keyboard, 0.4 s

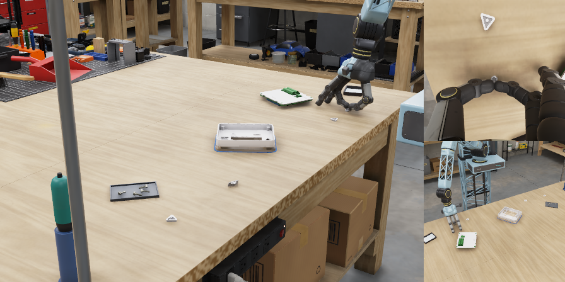R 464 590 1818, -16 99 -4, -72 -9 69, 0, tips 0 -12 158, 30 99 175, 0 9 160, -30 101 173. Camera 602, 0 36 93, 100 1 0

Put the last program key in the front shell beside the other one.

> a30 r21 s20 i1 q10 l1 index 0 -4 1 ring 0 -3 1
